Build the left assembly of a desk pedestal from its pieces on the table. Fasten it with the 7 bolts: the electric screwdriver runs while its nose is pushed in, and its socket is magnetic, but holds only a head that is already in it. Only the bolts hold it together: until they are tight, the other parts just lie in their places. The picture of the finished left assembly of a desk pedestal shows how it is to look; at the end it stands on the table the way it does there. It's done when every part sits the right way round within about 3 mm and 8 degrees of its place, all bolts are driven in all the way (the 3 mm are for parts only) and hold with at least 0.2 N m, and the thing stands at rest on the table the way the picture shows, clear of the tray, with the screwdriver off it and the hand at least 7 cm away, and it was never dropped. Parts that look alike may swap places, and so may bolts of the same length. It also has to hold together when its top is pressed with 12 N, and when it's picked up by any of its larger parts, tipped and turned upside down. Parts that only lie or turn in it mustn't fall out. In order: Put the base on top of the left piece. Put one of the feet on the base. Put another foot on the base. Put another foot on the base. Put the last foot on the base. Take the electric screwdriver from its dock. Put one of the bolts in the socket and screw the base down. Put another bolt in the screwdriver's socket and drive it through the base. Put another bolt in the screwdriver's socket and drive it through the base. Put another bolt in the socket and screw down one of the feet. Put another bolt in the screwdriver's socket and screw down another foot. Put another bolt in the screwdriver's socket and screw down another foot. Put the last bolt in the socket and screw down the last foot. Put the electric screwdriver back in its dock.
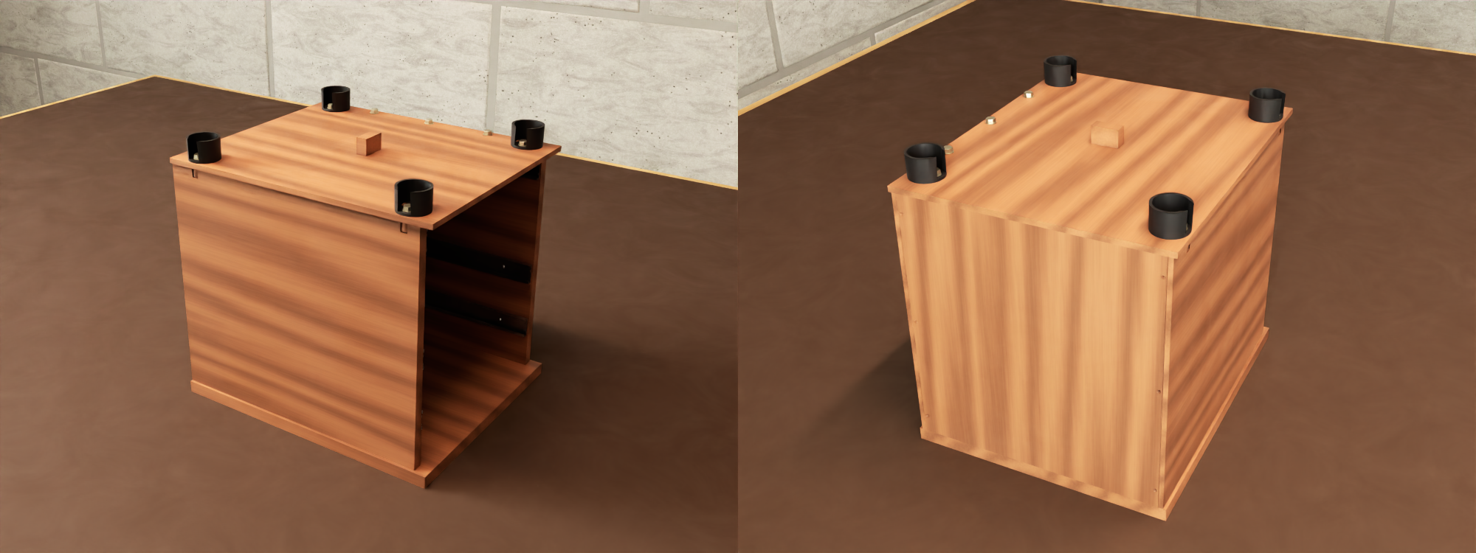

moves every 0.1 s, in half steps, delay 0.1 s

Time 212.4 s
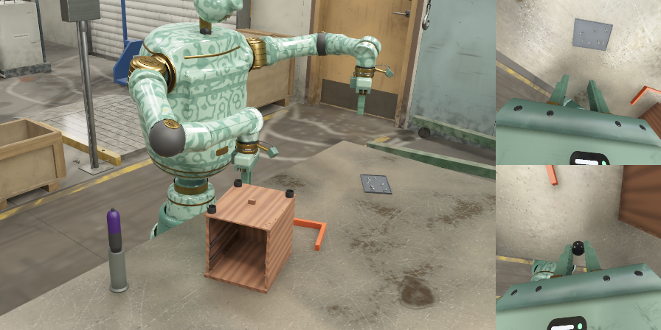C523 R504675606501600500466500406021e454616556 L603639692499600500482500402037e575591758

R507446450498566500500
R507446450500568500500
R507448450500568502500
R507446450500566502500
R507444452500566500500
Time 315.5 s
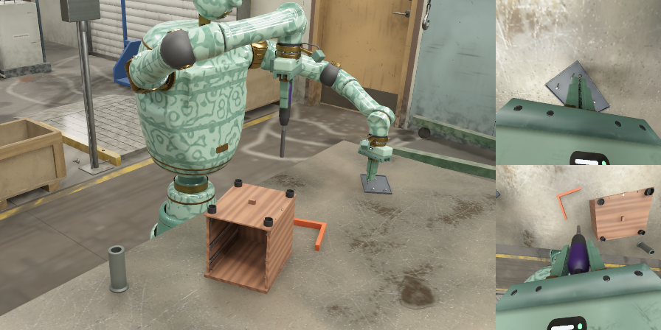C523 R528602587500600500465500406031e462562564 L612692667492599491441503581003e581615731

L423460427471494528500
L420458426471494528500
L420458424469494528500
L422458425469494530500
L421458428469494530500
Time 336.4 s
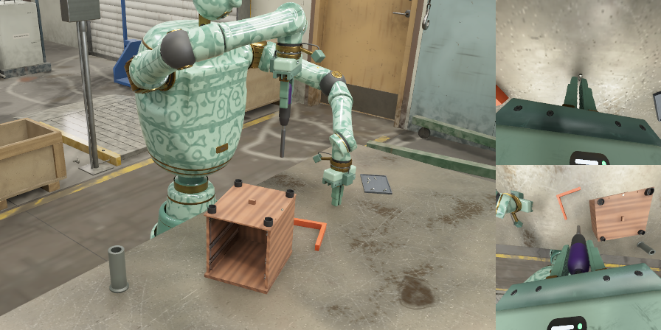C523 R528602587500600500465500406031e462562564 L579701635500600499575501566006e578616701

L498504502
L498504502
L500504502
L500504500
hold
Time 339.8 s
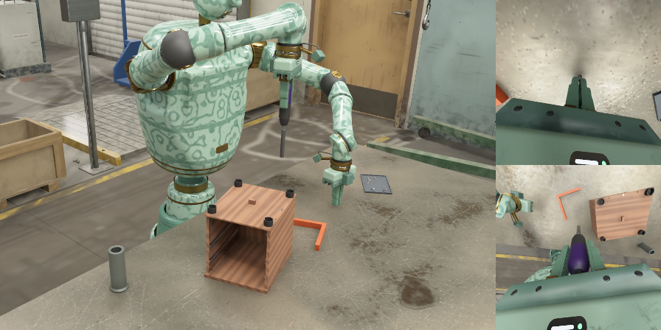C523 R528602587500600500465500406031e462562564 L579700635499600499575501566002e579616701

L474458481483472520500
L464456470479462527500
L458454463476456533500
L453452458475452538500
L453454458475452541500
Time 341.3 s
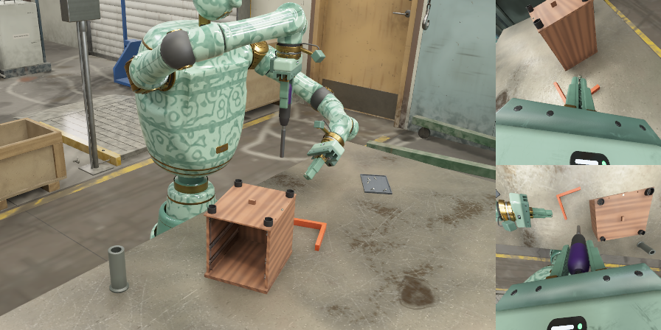C523 R528602587500600500465500406031e462562564 L548663606443548433448542574003e572636715

L454450462496484564500
L454454464498488562500
L457462466498492551500
L461472465497494537500
L463482466498496523500
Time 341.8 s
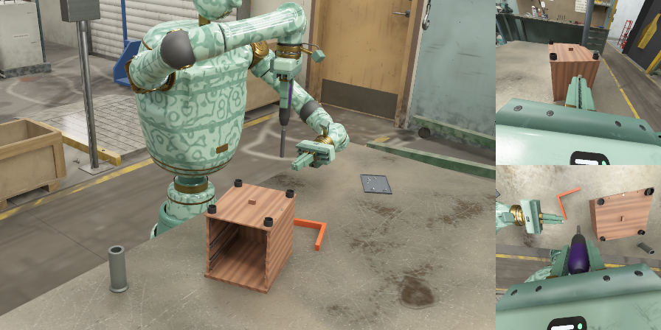C523 R528602587500600500465500406031e462562564 L537651597436513424425507565003e562647710

L470492469498498511500
L479500478
L489502486
hold
L498498500
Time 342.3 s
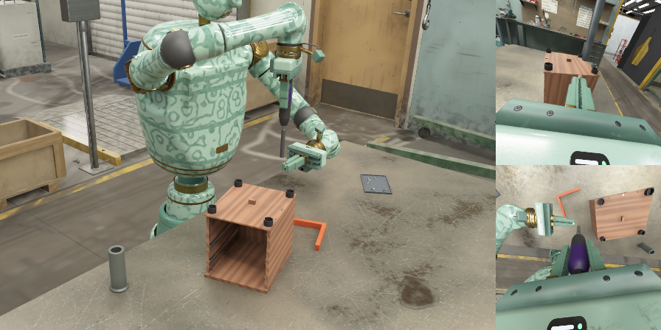C523 R528602587500600500465500406031e462562564 L531649589436505423423500564003e557650704

hold
hold
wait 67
R501500504
R503504507
R508508511
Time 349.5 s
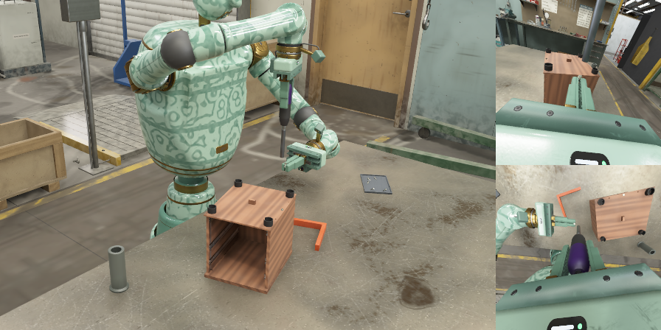C523 R529603587500600500465500406031e462562564 L531649589436505423423500564003e557650704

R511510512
R509514513
R506514511
R503512506
R502512502
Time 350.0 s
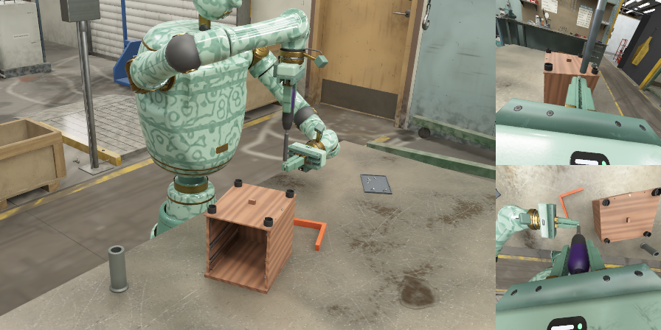C523 R531607590500600500466500406031e465565564 L531649589436505423423500564003e557650704

R500512502
R500510502
R498508502 L498496500500500502508
R498508500
R498508500 L498494500498500500500
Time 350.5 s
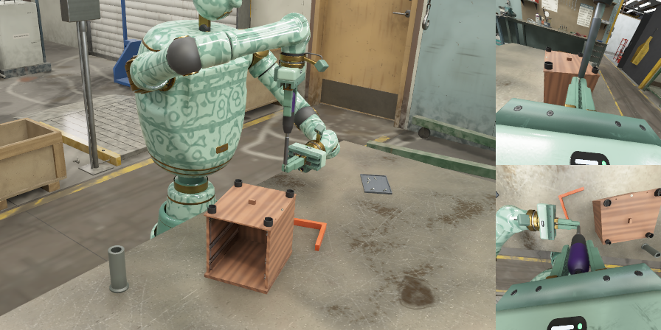C523 R531609590500600499465499406031e465566564 L531650589436506423423499564003e558650704

hold
hold
hold
hold
hold
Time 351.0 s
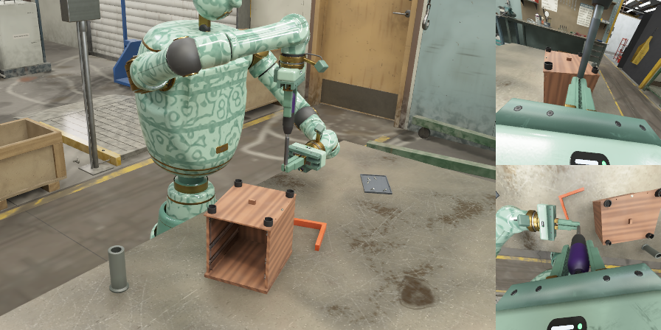C523 R531609590500600499466500406031e465566564 L530650589436506423423500564003e558650704

R498500500
R498498502
R498498502
R498498502
hold
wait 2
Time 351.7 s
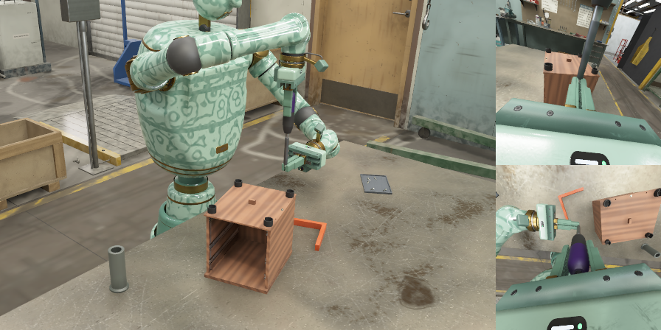C523 R531609590500600499465499406031e465566564 L531649589436505423423500564002e557650704

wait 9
L500498500500500500515
L500498500500500500507
R498498500
hold
hold
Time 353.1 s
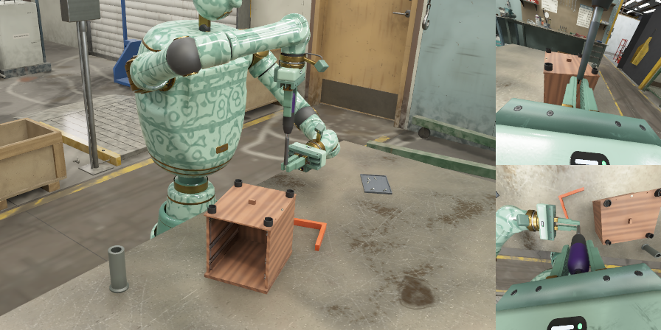C523 R531609590500600500465500406031e465566564 L531649589436505423423500564009e558650704

hold
R498496502
R498492502 L503500506
R500486500 L509500513502500502500
R499480494 L518500521507500503500
R499478482 L526504530514498508500
R499484464 L534510538525496515500
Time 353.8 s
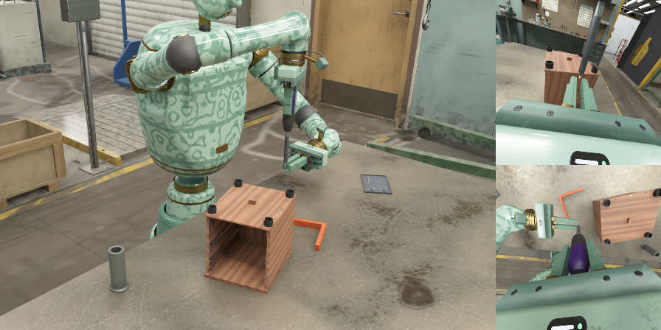C523 R531607589500600500466500406031e465565564 L533649592436506423423497564008e559649706

R498494445 L539514543537494523500
R500504425 L544518547549492531500
R501510412 L544522547555490534500
R501514408 L546524548560486535500
R499514413 L546524548559484533500
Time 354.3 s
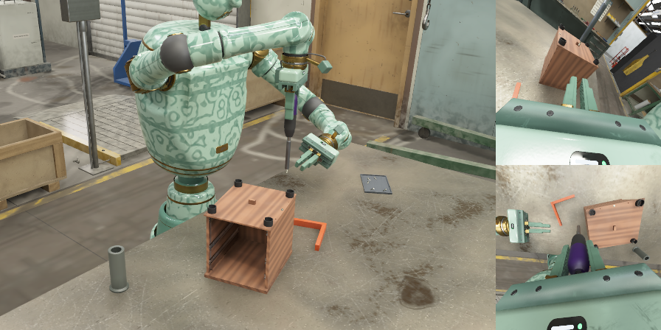C523 R531607573500600500465500406031e461565562 L543654603438520424424458551008e566643716

R499512421 L544524550557482534500
R500510435 L544524550557478534500
R499506453 L546524550559474533500
R499502474 L546522548557472532500
R498500490 L546524548555470532500
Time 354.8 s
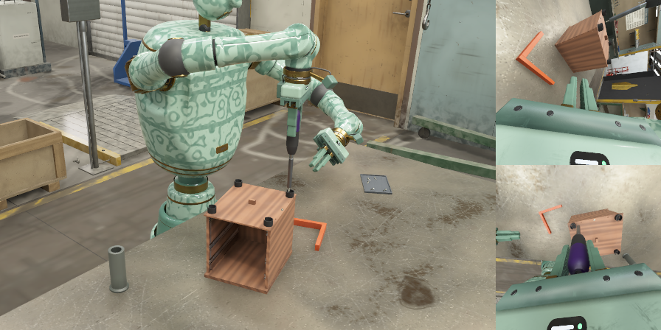C523 R531610554500600500465500406031e460567561 L556660616442541429439421504008e574633726

R498498498 L546526548555468530500
L548524550554466528500
L550522549554462526500
L548522550552460525500
L546524550552458525500
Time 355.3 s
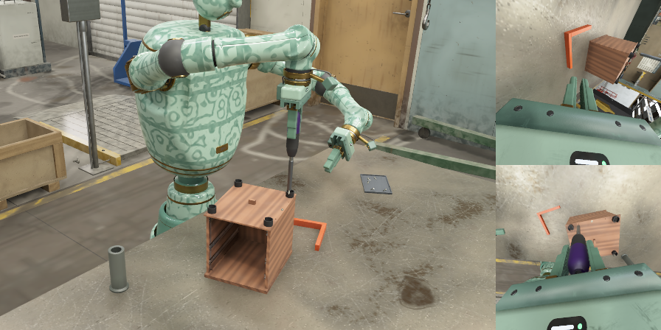C523 R531611552500600500466500406031e460567561 L569667628449559438470420448008e577624732

L548524550549456523500
L551524551549452521500
L549522554547450519500
L549520552546450518500
L551520551544448518500
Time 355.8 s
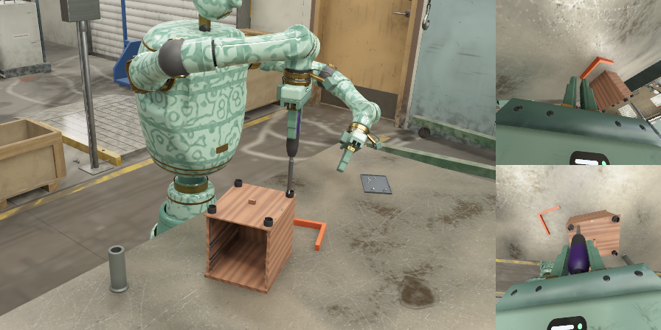C523 R531611552500600500465500406031e460567561 L582674642459575448515450415008e579618737

L553520551544446516500
L553520551541444512500
L549520552539444511500
L549522552538442509500
L549522552538440507500
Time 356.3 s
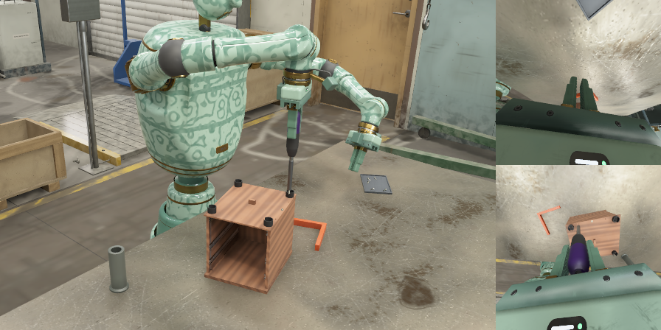C523 R531611553500600500465500406031e460567561 L596680656469587462562488422008e579614739

L548520550535438503500
L549520552533436502500
L549520554531436500500
L549520554528436499500
L551520551528436497500
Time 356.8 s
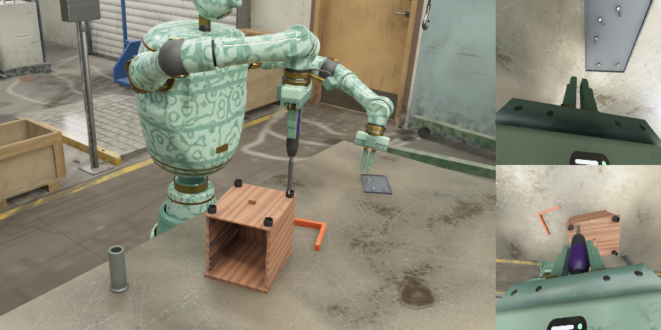C523 R531611553500600500465500406031e460567561 L609685669483596478595510469008e580612739

L553518551526436495500
L548518550523436492500
L546520546520440490500
L536522538517452491500
L524520528511466494500
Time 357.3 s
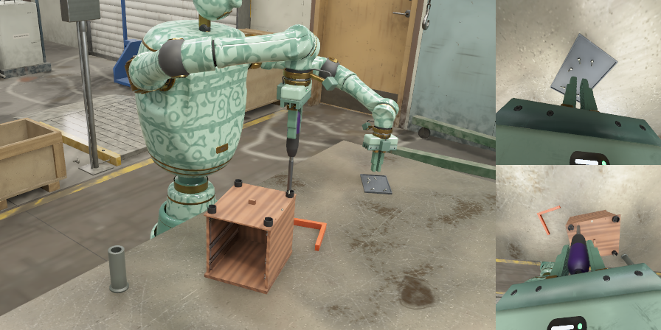C523 R531611553500600500465500406031e460567561 L622691682496600493596506528008e580613738

L514518518507480497500
L505512507504490497500
hold
L498500502
hold
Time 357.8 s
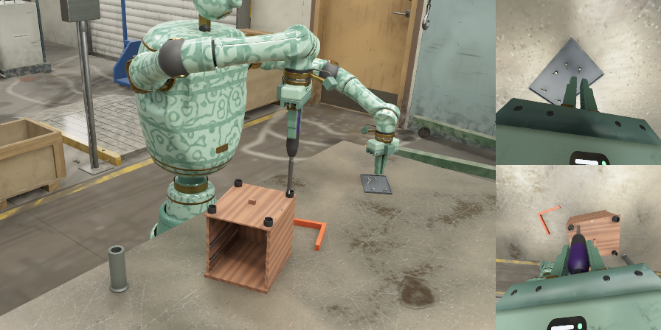C523 R531611552500600500465500406031e460567561 L626695686500600499589501546008e580614736

hold
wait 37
R500502500
R500506500
R500508500
R498508498
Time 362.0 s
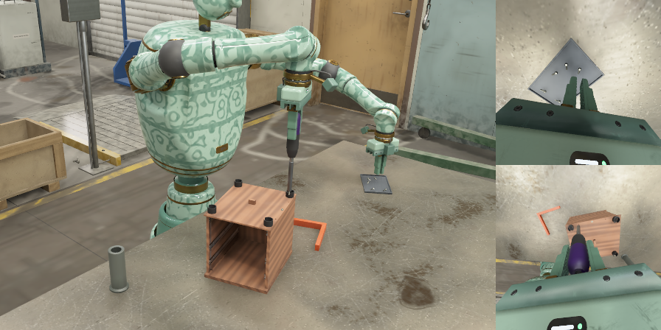C523 R531612552500600500465500406031e461568561 L626695687500600499589501545008e580614737

R498508498
R498510500
R498510502
R498508502
R498506500
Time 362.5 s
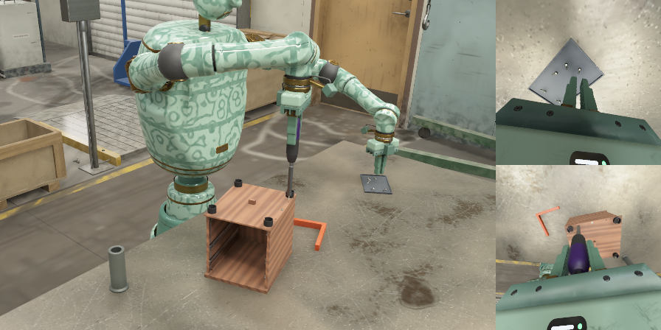C523 R531615552500600500465500406031e460569560 L626695687500600499589501545008e580614737

hold
R498500500
hold
hold
R498498500
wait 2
R498498502
hold
R498498500
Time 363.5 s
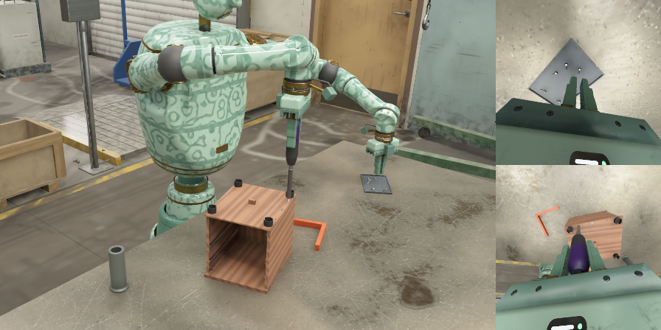C523 R531616552500600500465500406031e460570560 L626695687500600499589501545008e580614737

R500498498
R500498502
R501498506
R497498505
R494496501
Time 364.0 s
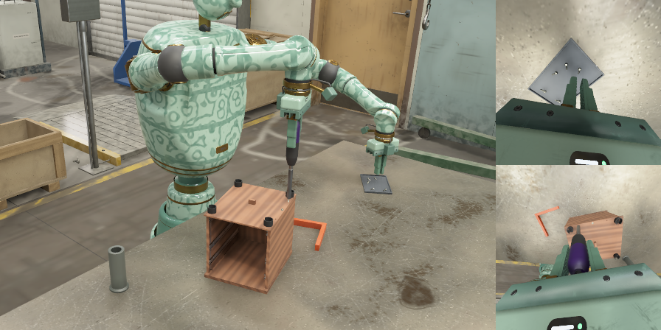C523 R531617552500600500465499406031e460570560 L626695687500600499589501545008e580614737

R498496498
R504498497
R502500502
R498502502 L500500500
R496502503
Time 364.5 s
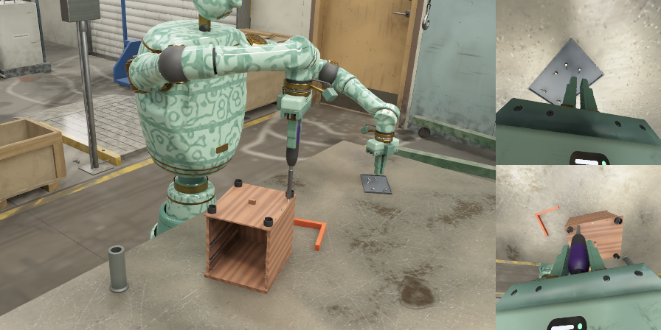C523 R531617552499600500465500406031e460570560 L626695687500600499589501545008e580614737

R498502500
R498502500
R498504502
R498504502
R498504500
